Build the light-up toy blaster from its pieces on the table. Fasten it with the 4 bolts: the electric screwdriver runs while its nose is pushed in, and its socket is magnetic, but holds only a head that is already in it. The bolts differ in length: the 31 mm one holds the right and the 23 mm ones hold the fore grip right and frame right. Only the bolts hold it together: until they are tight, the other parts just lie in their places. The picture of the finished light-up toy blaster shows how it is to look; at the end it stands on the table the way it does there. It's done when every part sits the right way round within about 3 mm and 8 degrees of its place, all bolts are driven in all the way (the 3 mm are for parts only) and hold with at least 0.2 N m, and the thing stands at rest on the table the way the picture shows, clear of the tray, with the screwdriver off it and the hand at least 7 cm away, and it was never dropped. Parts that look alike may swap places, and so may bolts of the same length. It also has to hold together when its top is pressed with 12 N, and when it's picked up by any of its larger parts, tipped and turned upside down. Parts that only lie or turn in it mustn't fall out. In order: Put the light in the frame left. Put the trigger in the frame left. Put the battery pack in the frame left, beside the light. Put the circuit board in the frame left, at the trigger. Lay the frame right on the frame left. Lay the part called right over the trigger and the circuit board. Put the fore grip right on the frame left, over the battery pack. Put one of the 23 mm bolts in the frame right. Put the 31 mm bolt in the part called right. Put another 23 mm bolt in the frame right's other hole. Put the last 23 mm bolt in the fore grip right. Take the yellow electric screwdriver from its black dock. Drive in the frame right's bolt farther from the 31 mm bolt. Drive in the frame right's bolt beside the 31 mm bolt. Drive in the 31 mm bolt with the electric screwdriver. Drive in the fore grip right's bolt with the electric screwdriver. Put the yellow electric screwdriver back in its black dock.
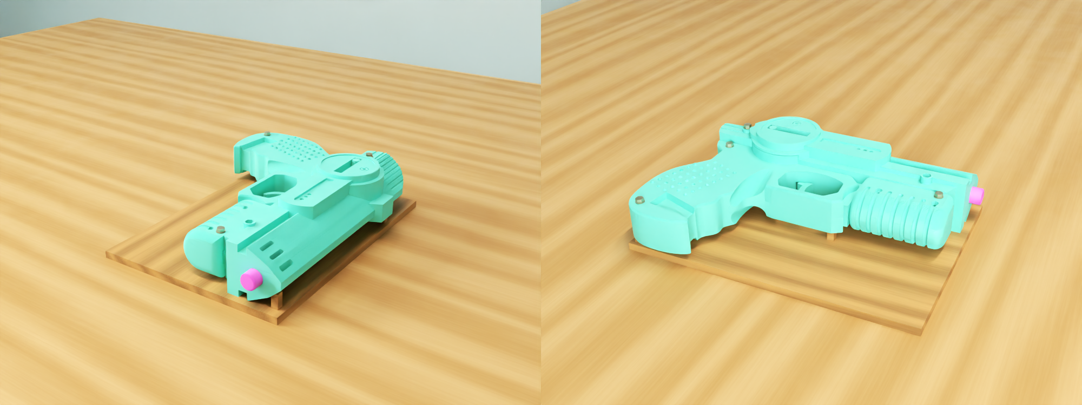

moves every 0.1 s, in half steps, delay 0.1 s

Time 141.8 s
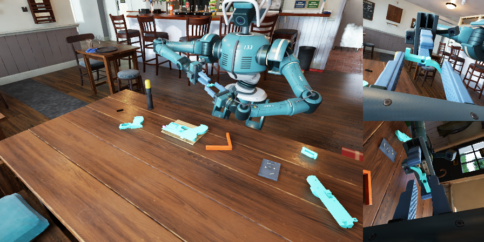C531 R533597500560524423504404473021e465572608 L534600499443474578582497558055e641608462

R508506485
R504504493
Re504482493
hold
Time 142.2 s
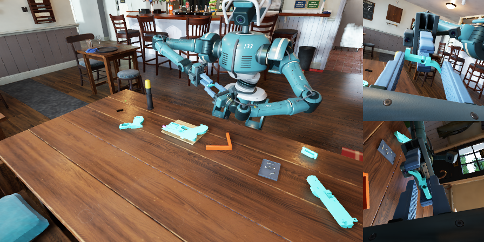C531 R535598497560524424504404473021e465566601 L534600499443474578582497558055e641607463

hold
hold
R500500500500500500480
hold
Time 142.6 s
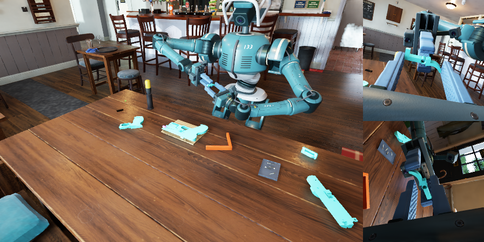C531 R535598498560524424504404473019e465565601 L534600499443474578582497558055e641608463

hold
hold
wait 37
L500500500500500500515
L500500500500500500510
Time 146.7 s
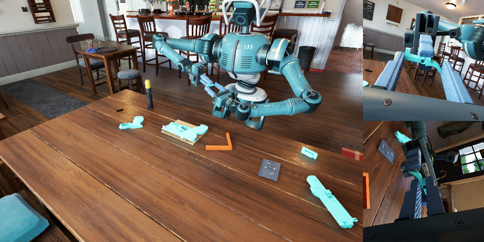C531 R535598498560524424504404473010e465565601 L534600499443474578582497558055e641608463

hold
hold
R500500500
L501502496
L506504490
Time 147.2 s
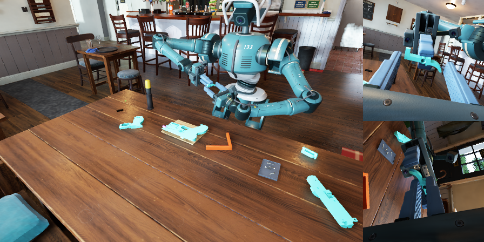C531 R535597497560524424504404473010e465565601 L534600499444474578582497558065e641608463

L513506480
R500502500501500502500 L521508470
R496508501503500505500 L526512464
R490516501506500509500 L527512462
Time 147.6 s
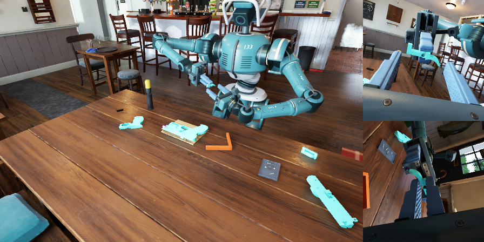C531 R535598497560524424505404473010e466564600 L537602494443474578581496558065e643607463

R484530500512498513500 L523510469
R480542501517498518500e503492495 L515506479
R476550502521498523500 L507504488
R471552502524496527500
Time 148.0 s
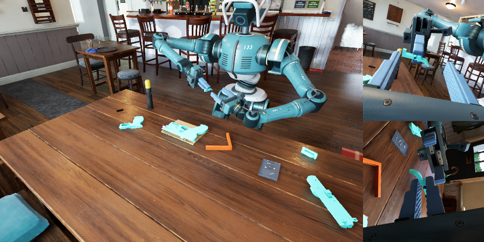C531 R532605498557538427515408464010e466563600 L541604489443474578581496558065e646607463

R469556502524496527500e504478478 L500500500
R468558504526496526500
R470556504526494526500
R469556502526494526500
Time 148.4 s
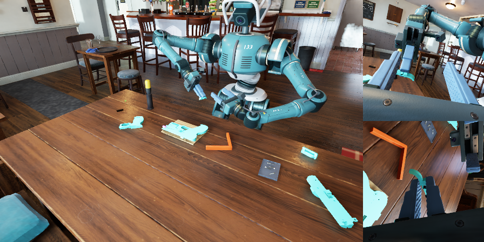C531 R526616498550561438533421449010e467558596 L541604488443474578582497558065e646607463

R469556502524494527500e512476460
R468554504524494527500
R469554506526494526500
R469554506528494526500
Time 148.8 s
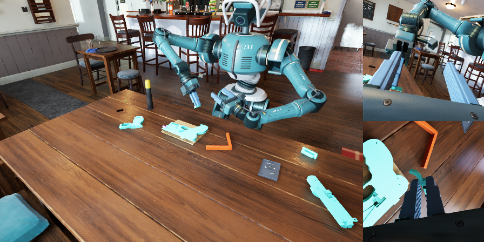C531 R520628499540579453550438439010e469555588 L541604488443474578582497558065e646607463

R469554506528492526500e510506454
R469552506525492524500
R469552506525492524500
R469552506527492524500e515510448
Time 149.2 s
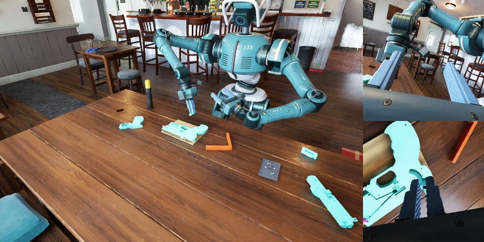C531 R513639500526592471562461432010e471555578 L541604488443474578582496558065e646607463

R469552506527492524500e512524451
R467552507527492522500
R471550506524492520500
R476548504521494517500e518526458
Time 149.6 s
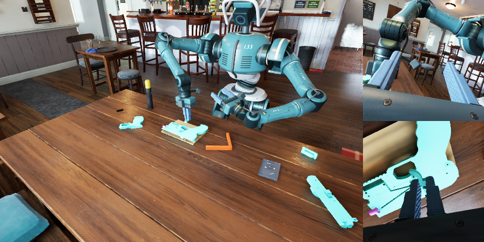C531 R506650501511599492571486431010e474559568 L541604488443474578582497558065e646607463

R482544503516496512500e509538471
R486540504510496508500
R492528502505498505500
R498520501
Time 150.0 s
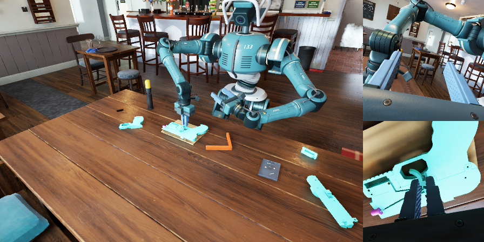C531 R503659501504600502574499433010e477565561 L541604488443474578582497558065e646607463

R500510500
R500504500
hold
hold
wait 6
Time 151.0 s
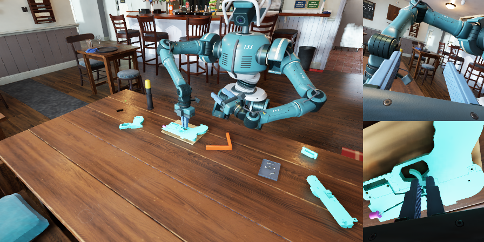C531 R503661501503600503574500432010e477567560 L541604488443474578582497558065e646607463

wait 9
R500500500501500498500
R499502498
R498502499503500497500
R500504500
R500504500501500498500
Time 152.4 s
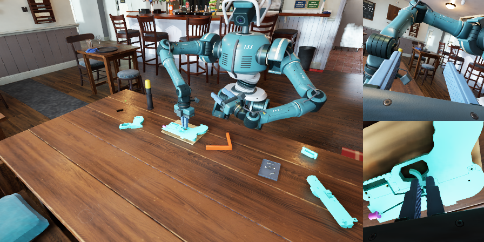C531 R503661501504600504574499432010e477567560 L541604488443474578582497558065e646607463

R500506500
hold
R500506500
R499506498
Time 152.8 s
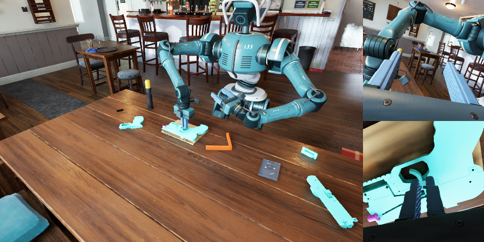C531 R503662501506600505574499432010e477568559 L541604488443474578582497558065e646607463

R500506500
R500504500
R500506500
R500506500
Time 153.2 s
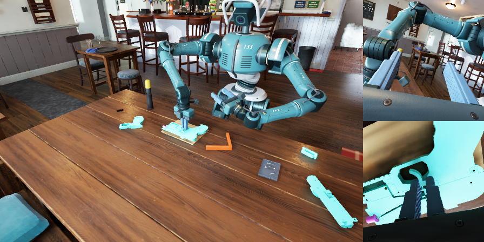C531 R503663501506600505574499432010e477569559 L541604488443474578582497558065e646607463

R500506500
R500504500
R500504500
R501506502
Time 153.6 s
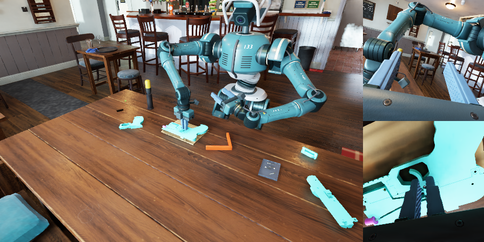C531 R503664501506600505574499432010e477570559 L541604488443474578582497558065e646607463

R501506502
R500500500
hold
hold
hold
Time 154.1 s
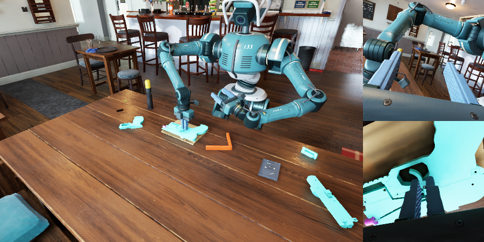C531 R503664501506600505574499432010e477570559 L541604488443474578582497558065e646607463

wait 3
R501502502
hold
hold
R500502500
hold
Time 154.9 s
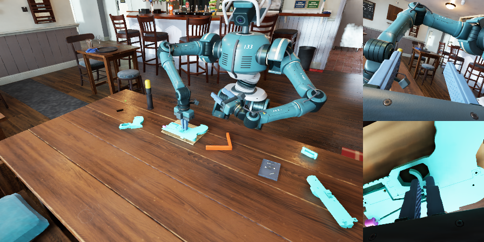C531 R503665501506600505574499432010e477570559 L541604488443474578582497558065e646607463

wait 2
Re497508503
hold
R500502500
R500506500
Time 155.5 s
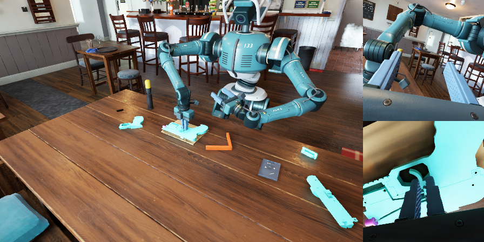C531 R503665501506600505574499432010e477571559 L541603488444474578582497558065e645606463

R500506500
R498504501
R498504501
R498506501
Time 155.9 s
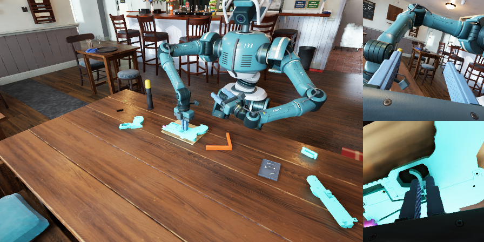C531 R503665501505600505574499432010e477572559 L542604488444474578582497558065e645606463

hold
hold
hold
R500500500
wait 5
R500500500500500500515
